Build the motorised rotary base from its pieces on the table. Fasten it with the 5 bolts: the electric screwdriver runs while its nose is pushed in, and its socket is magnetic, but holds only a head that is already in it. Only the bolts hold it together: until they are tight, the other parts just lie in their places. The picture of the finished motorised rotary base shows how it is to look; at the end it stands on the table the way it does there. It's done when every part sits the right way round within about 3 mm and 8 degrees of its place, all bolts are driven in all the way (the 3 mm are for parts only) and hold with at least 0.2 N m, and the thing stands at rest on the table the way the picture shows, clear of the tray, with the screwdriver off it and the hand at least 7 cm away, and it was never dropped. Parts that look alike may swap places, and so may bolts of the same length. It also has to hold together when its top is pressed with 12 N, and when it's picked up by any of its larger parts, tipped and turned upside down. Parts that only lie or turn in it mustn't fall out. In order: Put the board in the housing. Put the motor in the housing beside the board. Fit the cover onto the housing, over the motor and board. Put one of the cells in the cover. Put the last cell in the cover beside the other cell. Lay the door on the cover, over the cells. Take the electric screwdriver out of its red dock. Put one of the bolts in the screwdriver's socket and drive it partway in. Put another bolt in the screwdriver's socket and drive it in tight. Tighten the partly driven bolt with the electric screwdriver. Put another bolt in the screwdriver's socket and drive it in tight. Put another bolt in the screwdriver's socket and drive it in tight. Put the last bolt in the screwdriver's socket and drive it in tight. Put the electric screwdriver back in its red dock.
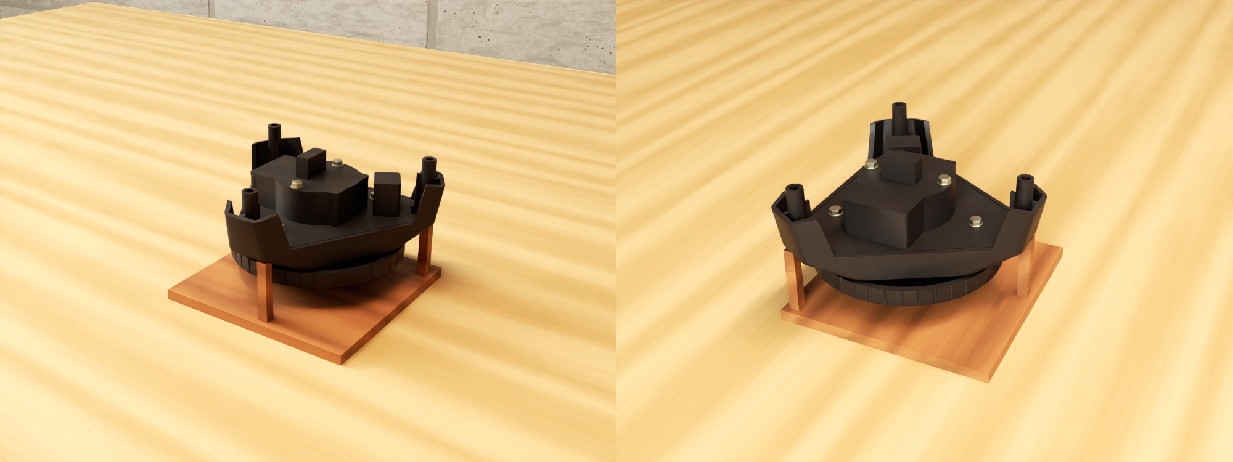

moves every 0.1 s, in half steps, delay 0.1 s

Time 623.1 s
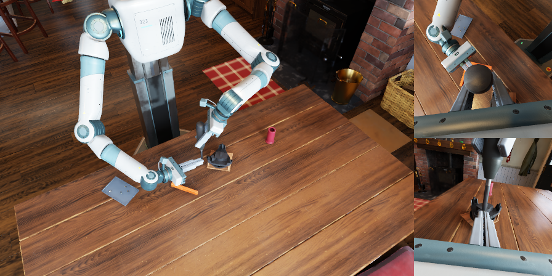C548 R489781463580523555556501417002e369735471 L485748463450587500500500600037e561699536

L502498504
L501498506
L498498506
L498498503
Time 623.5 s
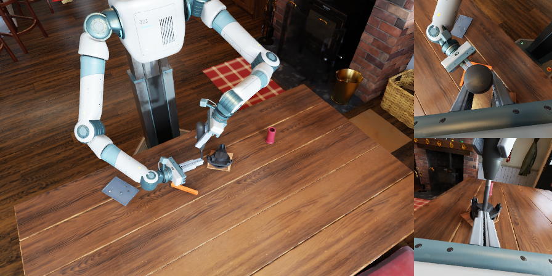C548 R489781463580524555556501417002e369735471 L485748463450587500500501600037e561699536

L497498500
L500498497502494501500
L501498498502486501500e505498503
L504498501502476501500
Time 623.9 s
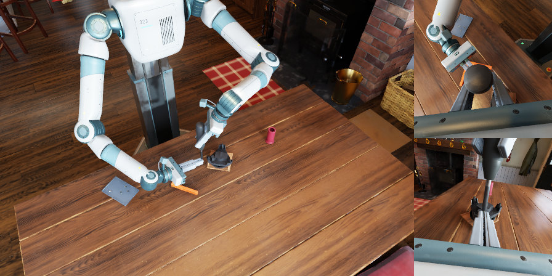C548 R489781463580524555556501417002e369735471 L485748462450587499499500600037e561699536

L505498503500466500500
L500498503500458500500
L497498500500452500500
L497498498501450498500
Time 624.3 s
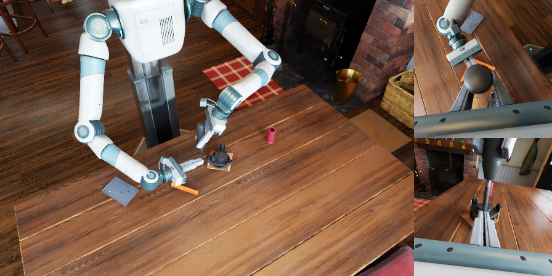C548 R489781463580524555557501418002e369735471 L485749462451587489479500598037e563700540

L497498493502450501500
L503498492502450501500
L505498494502450501500
L505496496502448501500
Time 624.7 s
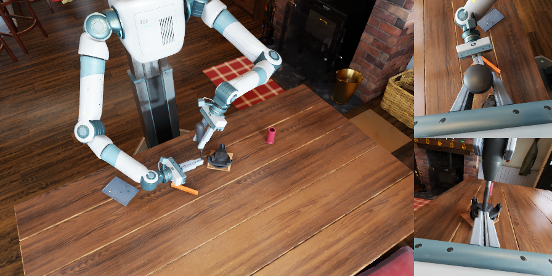C548 R489781463580524555557501418001e369735471 L485749461456587476453500588037e565702543

L506496499500448500500
L504496501499448502500
L504498501499450502500
L504498498500450500500
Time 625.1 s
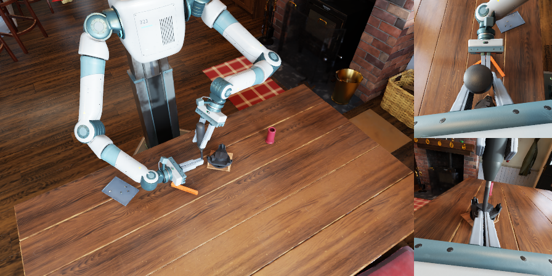C548 R489781463580524555557501418002e369735471 L486749460464587466432500573037e565705546

L504498498500450500500
L504498498500448500500
L506496499500452500500
L504496501502462501500
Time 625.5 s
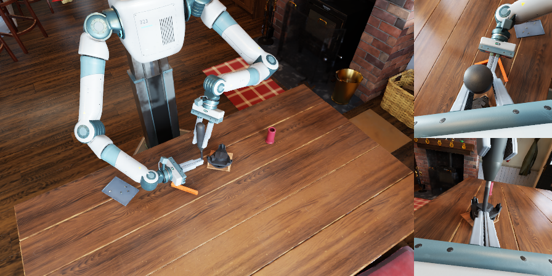C548 R489781463580524555557501418002e369735471 L487749459477587456412501548037e563709546

hold
L499498504500504500500
L497498505500528500500
L494498505500544500500
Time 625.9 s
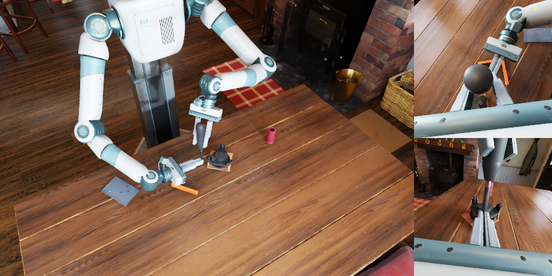C548 R489781463580524555557501418002e369735471 L487749459481587454407500538037e560711545

R500496503 L494496505500550500500
L495496506500552500500
L495496506500552500500
L496496509500552500500
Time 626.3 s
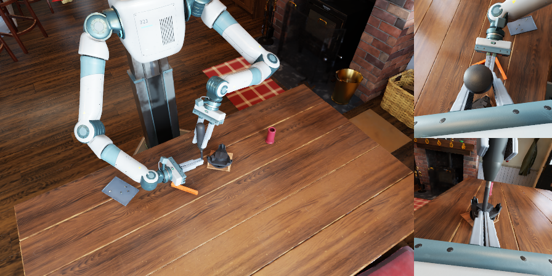C548 R489781463580524555556501417001e369735471 L486749459469587462422500563037e564707546

L496496509500550500500
L497496508500536500500
L498496506500522500500
hold
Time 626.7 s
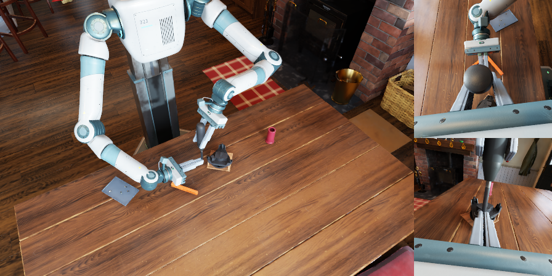C548 R489781463580524555556501417002e369735471 L486749460460587471441500580037e565704545

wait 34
R500498503500500500514
R500498503500500500508
hold
L498496503
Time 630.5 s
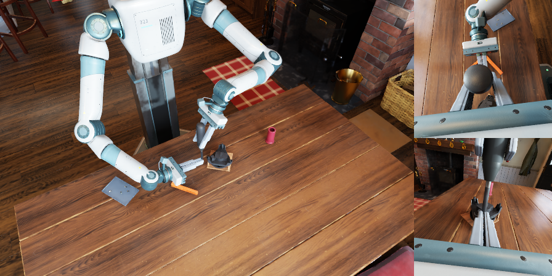C548 R489781463580524555557501418002e369735471 L486749460459587472443500582037e565703545

R499498502
hold
hold
L500496503
hold
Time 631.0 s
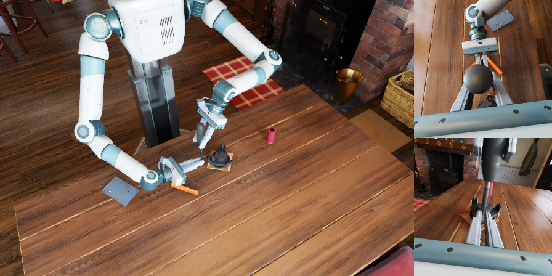C548 R489781463580524555557501418010e369735471 L486749460459587472443500582037e565703545

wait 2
L500494503
L500490503
L508488506
L522488511
L548492522
L574496534
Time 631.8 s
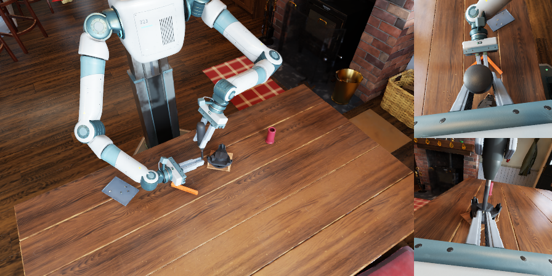C548 R489781463580524555557501418010e369735471 L487748461459587472443500582037e566703546

L590504540e547486568
L592510539
L576518535
L556526525
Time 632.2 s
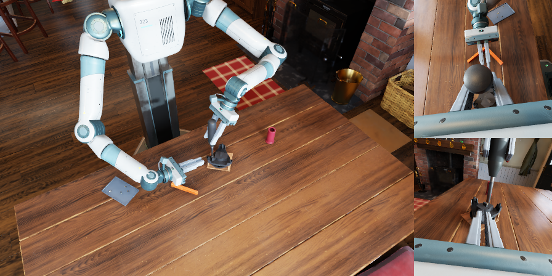C548 R489781463580524555557501418010e369735471 L500749466459587472443500582037e573701556

L531526515
L515524506
L505518503
L500512503
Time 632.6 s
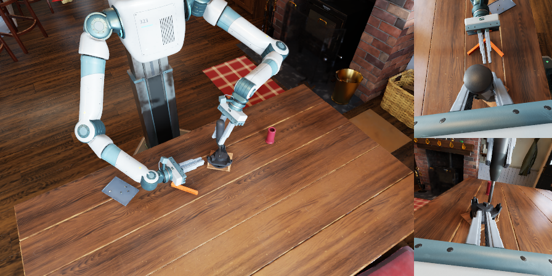C548 R489781463580524555557501418010e369735471 L507754469459587472443500582037e576702562

hold
L498500503
hold
hold
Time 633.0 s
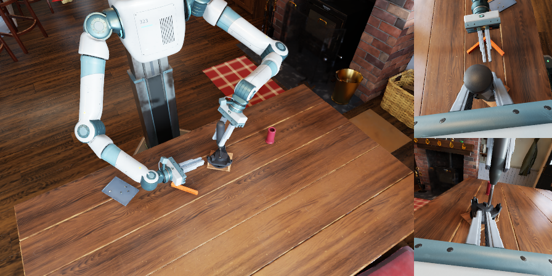C548 R489781463580524555557501418010e369735471 L507756469459587472443500582037e575703562

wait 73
L499498502
L496500502
hold
L494500501
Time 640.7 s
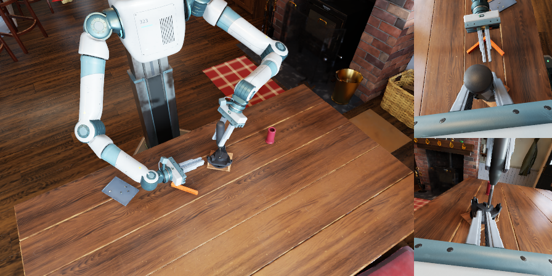C548 R489781463580524555557501418010e369735471 L507756469459587472443500582037e575703562

L496500502
hold
L499500502
hold
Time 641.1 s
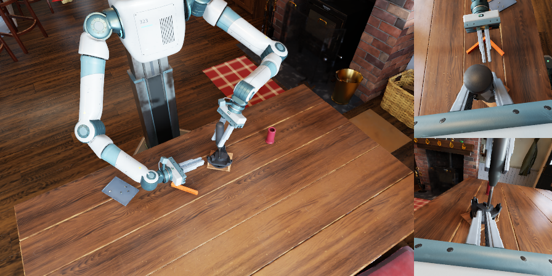C548 R489781463580524555557501418010e369735471 L506757469459587472443500582037e575703562

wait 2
L500496503
hold
L500498503
hold
L499500502
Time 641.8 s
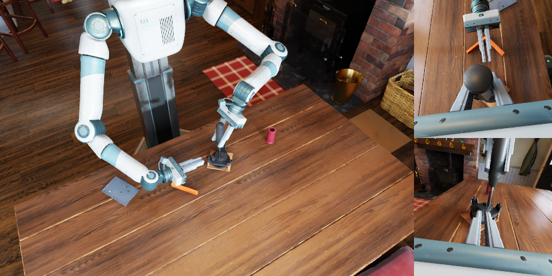C548 R489781463580524555557501418010e369735471 L506757469459587472443500582037e575704562

hold
L499500502
L499500502
L500500503
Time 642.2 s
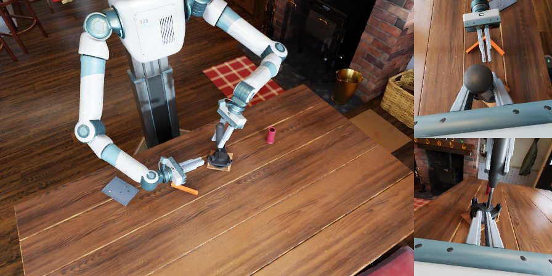C548 R489781463580524555557501418010e369735471 L506758469459587472443500582037e575704562

L500500503
L500502503
hold
hold
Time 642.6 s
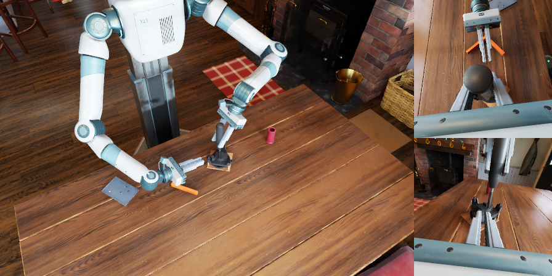C548 R489781463580524555557501418010e369735471 L506758469459587472443500582037e575704562

L499496502
hold
hold
hold
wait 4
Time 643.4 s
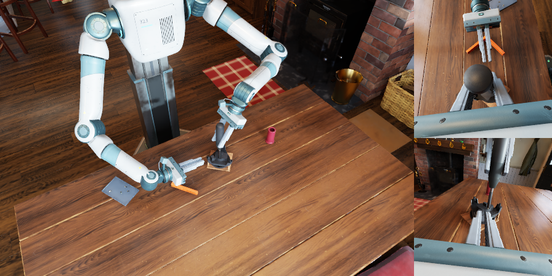C548 R489781463580524555557501418010e369735471 L506758469459587472443500582037e575704562

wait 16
R499498502500500500491
R503496507499502502500
R506492512497504505500
R516486522495508511500 L499498504
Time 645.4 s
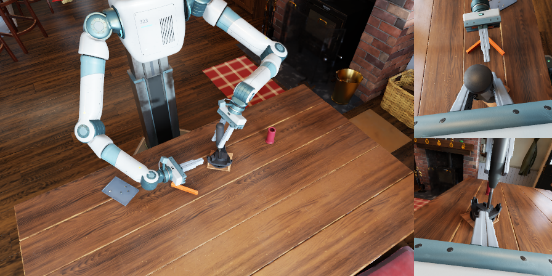C548 R489781463580524555556501417000e369735471 L506758469459587472443500582037e574704562

R525480530491514516500 L499500504
R535476537489518519500
R538474542489520519500 L500504503
R543476543491520516500
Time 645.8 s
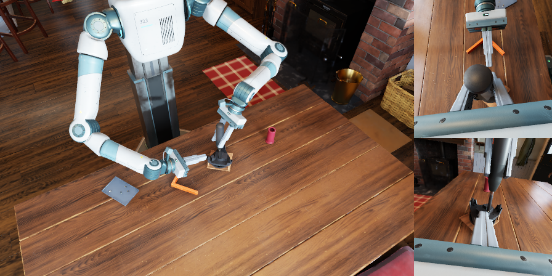C548 R493779468581534547550502413000e364733470 L506758469459587472443500582037e575704562

R547484541492516511500 L499506502
R552496537494510508500 L499506502
R556508535
R558516532
